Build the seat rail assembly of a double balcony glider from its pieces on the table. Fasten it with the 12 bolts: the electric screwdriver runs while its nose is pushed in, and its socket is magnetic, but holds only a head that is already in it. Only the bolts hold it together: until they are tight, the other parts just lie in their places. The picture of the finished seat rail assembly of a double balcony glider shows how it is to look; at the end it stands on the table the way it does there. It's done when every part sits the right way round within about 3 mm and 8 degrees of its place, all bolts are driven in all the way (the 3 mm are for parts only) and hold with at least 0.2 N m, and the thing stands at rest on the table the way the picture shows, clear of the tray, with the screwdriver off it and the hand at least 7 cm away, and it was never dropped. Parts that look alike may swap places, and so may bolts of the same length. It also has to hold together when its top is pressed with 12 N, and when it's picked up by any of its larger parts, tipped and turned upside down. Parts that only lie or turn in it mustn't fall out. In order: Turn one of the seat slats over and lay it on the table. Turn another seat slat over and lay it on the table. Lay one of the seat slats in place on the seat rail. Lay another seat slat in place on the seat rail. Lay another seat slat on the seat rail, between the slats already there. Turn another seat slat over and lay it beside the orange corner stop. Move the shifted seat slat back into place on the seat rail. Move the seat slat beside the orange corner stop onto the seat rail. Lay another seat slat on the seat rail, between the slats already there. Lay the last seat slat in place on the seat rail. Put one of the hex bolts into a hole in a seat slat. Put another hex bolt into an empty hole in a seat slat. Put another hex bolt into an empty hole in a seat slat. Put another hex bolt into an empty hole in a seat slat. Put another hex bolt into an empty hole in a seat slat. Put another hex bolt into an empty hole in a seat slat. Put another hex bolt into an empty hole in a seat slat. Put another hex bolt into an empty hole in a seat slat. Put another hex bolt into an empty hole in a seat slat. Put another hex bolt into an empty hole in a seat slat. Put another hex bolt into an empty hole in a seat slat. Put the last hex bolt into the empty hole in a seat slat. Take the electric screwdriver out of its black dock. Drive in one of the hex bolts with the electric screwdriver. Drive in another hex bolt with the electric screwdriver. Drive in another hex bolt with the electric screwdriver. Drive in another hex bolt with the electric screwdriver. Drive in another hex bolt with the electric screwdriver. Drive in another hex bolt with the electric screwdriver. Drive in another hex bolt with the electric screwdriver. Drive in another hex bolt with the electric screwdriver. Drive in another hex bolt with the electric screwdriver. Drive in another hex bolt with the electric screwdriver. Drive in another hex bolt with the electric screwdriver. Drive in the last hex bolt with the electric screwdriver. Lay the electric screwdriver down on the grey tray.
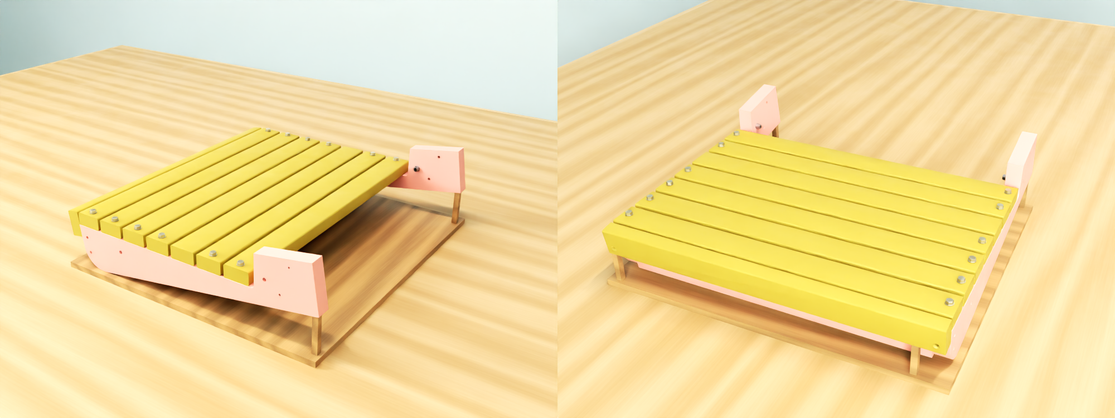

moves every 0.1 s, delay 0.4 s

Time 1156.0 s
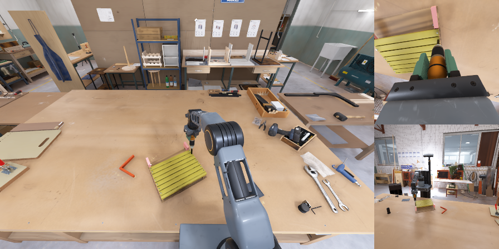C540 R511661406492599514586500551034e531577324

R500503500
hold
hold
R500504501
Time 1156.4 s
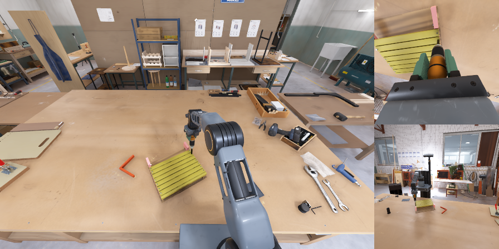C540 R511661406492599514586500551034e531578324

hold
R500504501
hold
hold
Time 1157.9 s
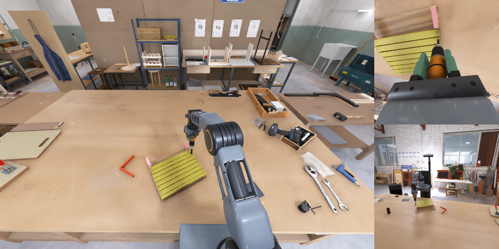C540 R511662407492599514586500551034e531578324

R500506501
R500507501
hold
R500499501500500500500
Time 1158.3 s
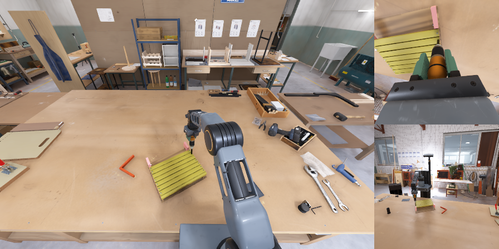C540 R510662407492599514586500551034e531578324

hold
R500502500
hold
hold
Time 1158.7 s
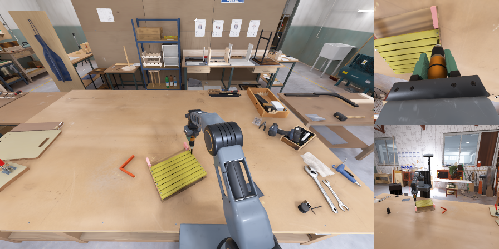C540 R510662407492599514586500551034e531578324

hold
hold
R500501500
R500499500
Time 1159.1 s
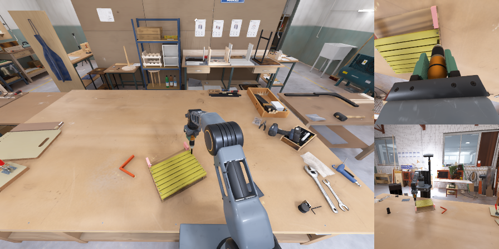C540 R511661407492599514586500551034e531578324

hold
hold
hold
hold
hold
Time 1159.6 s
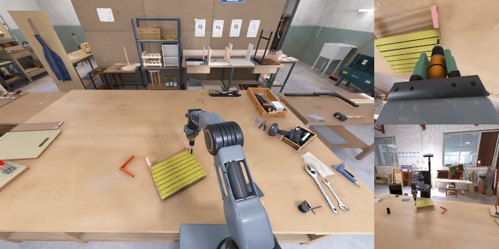C540 R511661406492599514586500551034e531578324

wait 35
R500497500
R501492500
R500488501
R498488504
R495495507
R493499511
R493499512501499500500
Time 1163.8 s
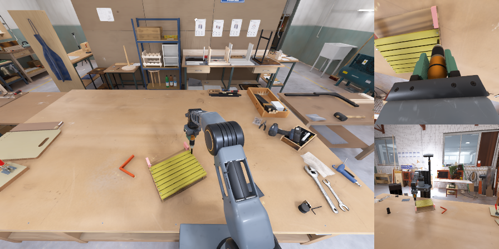C540 R511659406492599514586500551034e531577323

R495499510
R496499507
R498500504
R499501501
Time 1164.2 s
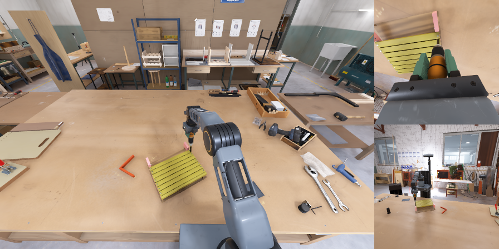C540 R508657410492599514586500551034e531579325

R500501500
hold
R501500500
R501501500
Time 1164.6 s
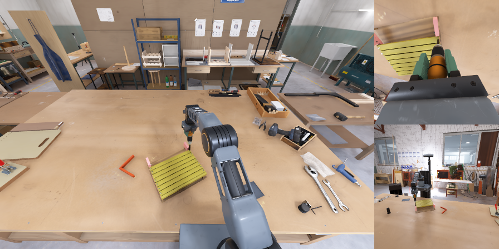C540 R507658413492599515586499552034e530584327

R500502500
R500503500
R500504500
R500505500
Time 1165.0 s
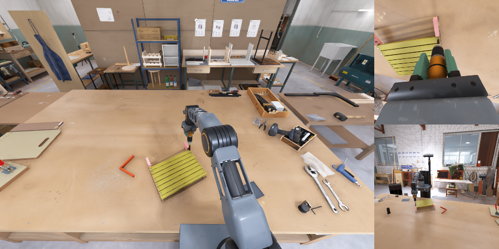C540 R507659413492599514586500552034e530584327

hold
R500502500
R500500500
R500499500
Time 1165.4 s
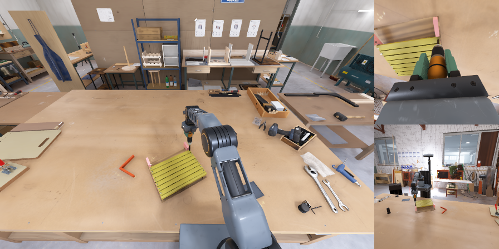C540 R507659413492599514586500552034e529584327

hold
hold
hold
hold
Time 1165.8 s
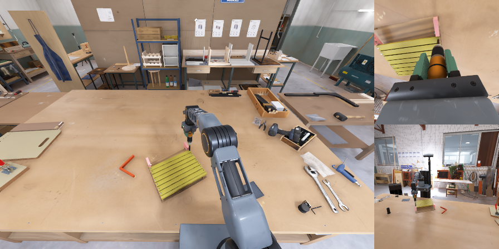C540 R507659413492599514586500552034e530584327

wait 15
R500501501
R500502501
R500504501
R500504501
R500504501
hold
hold
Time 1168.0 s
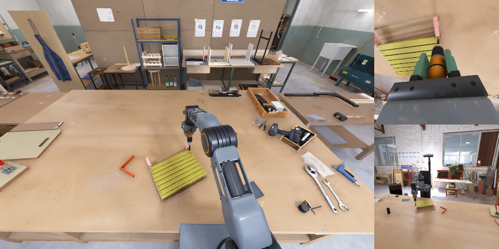C540 R507659413492599514586500552034e529585327

R500503500
hold
hold
hold
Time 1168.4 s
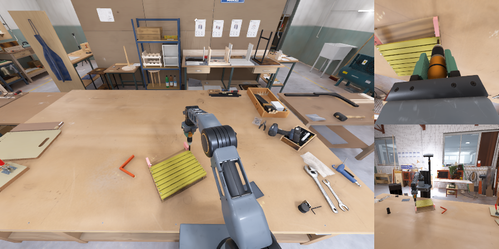C540 R507660413492599514586500552034e529585328

R500504501
hold
hold
hold
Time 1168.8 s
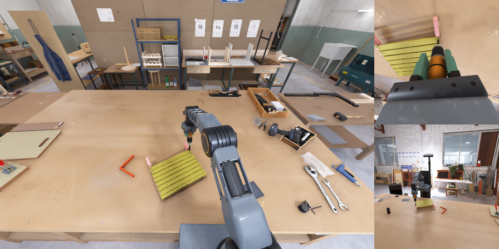C540 R507660413492599514586499552034e529584327

hold
R501503501
hold
hold
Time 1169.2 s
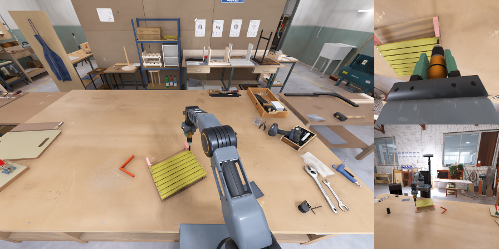C540 R507660413492599514586499552034e529585328

R500503501
hold
hold
R500503501
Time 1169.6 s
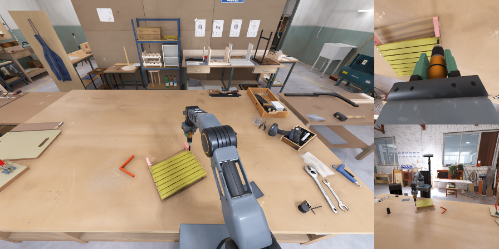C540 R507660413492599514586500552034e530585328

hold
R500504501
hold
R500503500
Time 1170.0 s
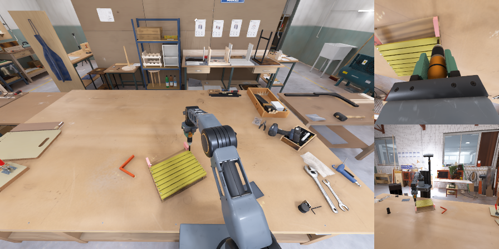C540 R507660413492599514586500552034e529585328

hold
hold
hold
R500504501
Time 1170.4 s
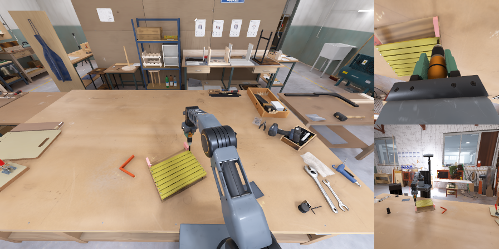C540 R507661413492599514586500552034e529585328

hold
hold
hold
R500504501
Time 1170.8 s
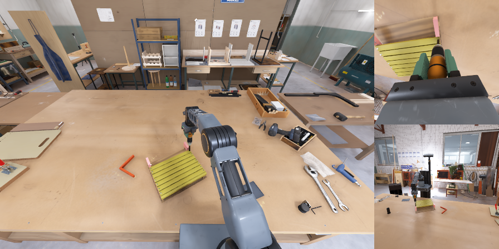C540 R507661413492599514586500552034e529585328

hold
hold
hold
R500504500
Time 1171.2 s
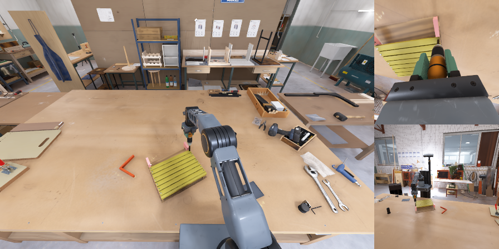C540 R507661413492599514586500552034e529585328

hold
hold
hold
hold
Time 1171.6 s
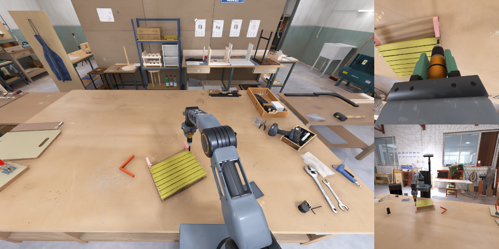C540 R507661413492599514586500552034e529585328

R500504501
hold
hold
hold
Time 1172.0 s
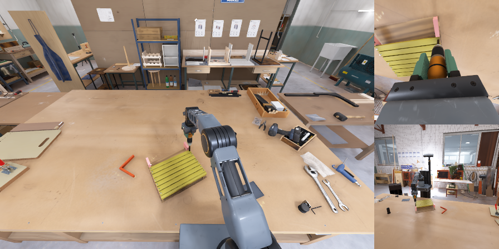C540 R507661413492599514586499552034e529585328

R500504501
hold
hold
R500504501
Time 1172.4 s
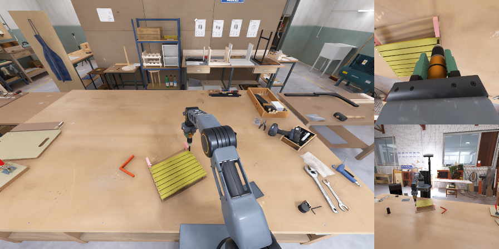C540 R507661413492599514585500552035e529585328

hold
R500505501
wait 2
R500505501
hold
R500506501
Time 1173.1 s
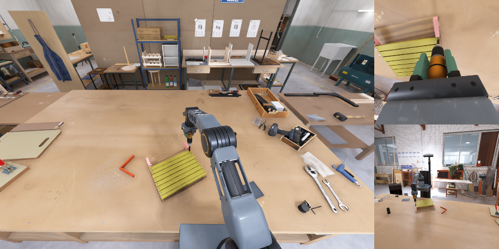C540 R507662413492599514586500552035e529586328

hold
hold
hold
R500507501
hold
R500500501500500500500
hold
hold
R500502500
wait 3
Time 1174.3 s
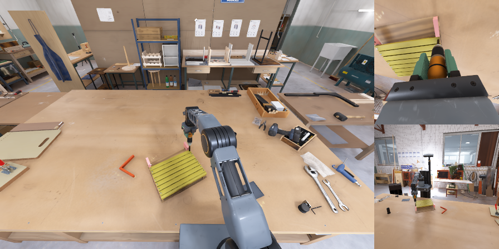C540 R507661413492599514586500552035e529585328

R500501500
R500500501
R500500501
R500500500501500500500
hold
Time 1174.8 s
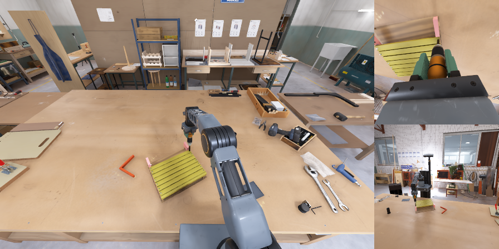C540 R507661413492599514586500552035e529585328

hold
hold
hold
hold
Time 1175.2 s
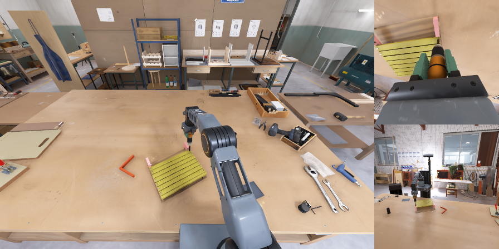C540 R507661413492599514586500552035e529585328

hold
hold
hold
hold
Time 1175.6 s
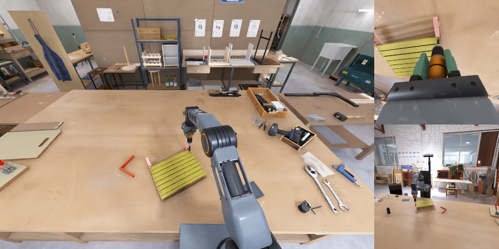C540 R507661413492599514586499552035e529585328

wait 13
R500500501
R500498501
R499495500
R494491496501499500500
R486487490501497500500
R476487481500494501500
R470491477499492500500
R466493474499491500500
R464495472500491500500
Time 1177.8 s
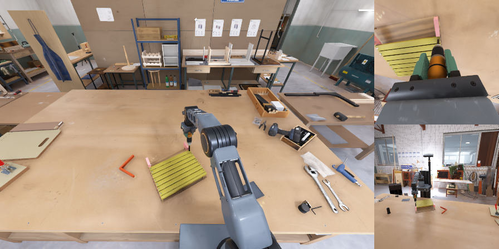C540 R504658411492599515584499553035e528582326

R464496472500491500500
R464497472499490500500
R464498472499490500500
R464498472500491500500
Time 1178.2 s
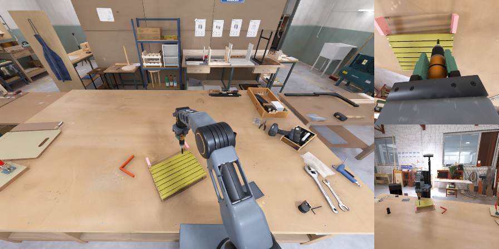C540 R490655400490599514577499564035e523575320

R464497471500491500500
R464497471500491500500
R465498472500491500500
R466500473500492500500
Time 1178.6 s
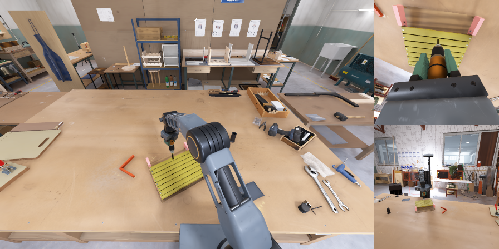C540 R474655388488599512567499574035e516572314

R466501474499493500500
R469501477499494500500
R478501483500496500500
R488501490500498500500
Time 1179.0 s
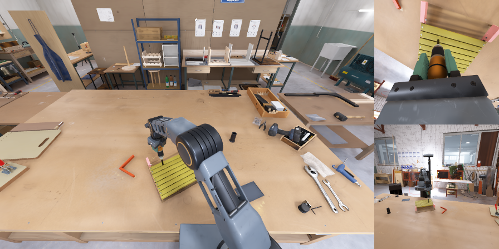C540 R458655376487599510557499582035e510570308

R495500496500499500500
hold
hold
hold
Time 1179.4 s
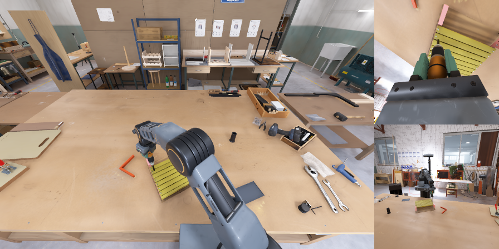C540 R448656369487599509551499586035e506571306

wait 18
R498500501
R496502502
R495502502
R496502502
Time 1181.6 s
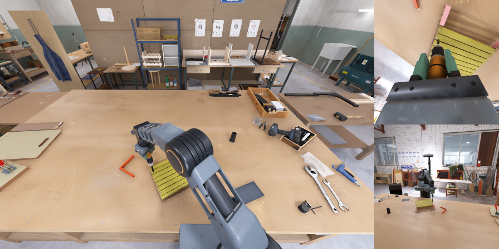C540 R448656368487599509551499586035e505571306

R498501501
R499501500
R500501500
R500501500
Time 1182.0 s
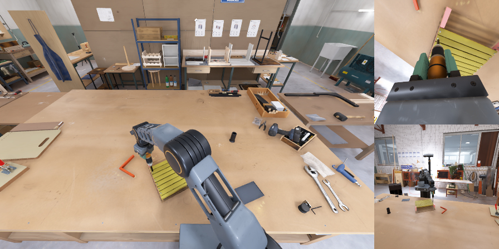C540 R446657369487599509551499586035e504573307

R501501500
R501501500
R500501500
R500502500
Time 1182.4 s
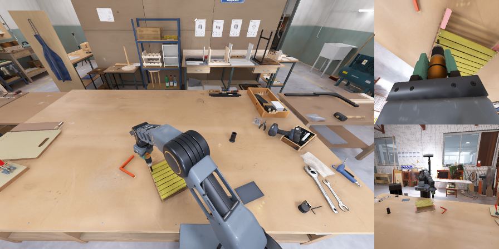C540 R445658369487599509551499586035e503574307

R500503500
R500503500
R500503500500500500500
hold
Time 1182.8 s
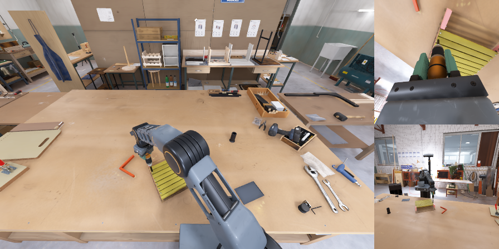C540 R445659369486599509551499586035e503575307

R501500500
R501498500
hold
R501499500
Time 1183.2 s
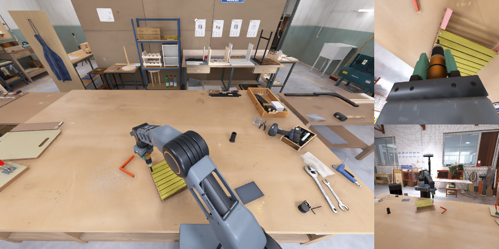C540 R445659369487599508551500586035e503575308

hold
hold
hold
hold
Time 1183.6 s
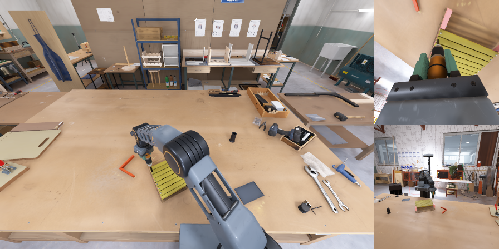C540 R445659369486599508551500586035e503574307

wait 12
R500500500
R500501499
R500503499
R500504500
hold
R500503500
hold
